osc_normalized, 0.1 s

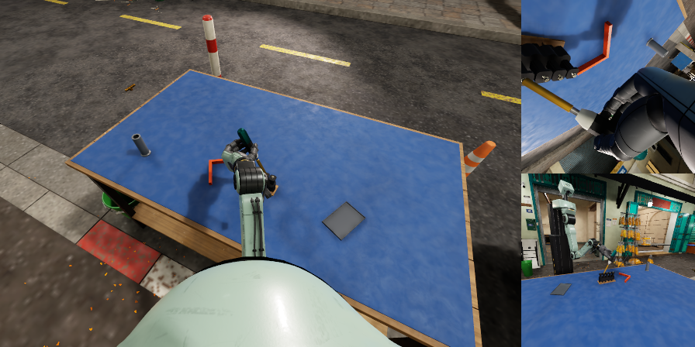R 676 -17 217, 88 -44 -19, 30 82 -49, 24, tips 19 31 149, 27 74 150, 5 74 150, -16 73 146. Base. Camera 105 -6 809, 61 -6 -79, -10 -100 0

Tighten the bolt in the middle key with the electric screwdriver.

[-0.005, -0.008, 0.049, 0.009, -0.012, -0.003, 0.85, 0.000, 0.000, 0.000, 0.000, 0.000, 0.000, 0.000, 0.000, 0.000, 0.000, 0.000, 0.000, 0.000, 0.000, 0.000]
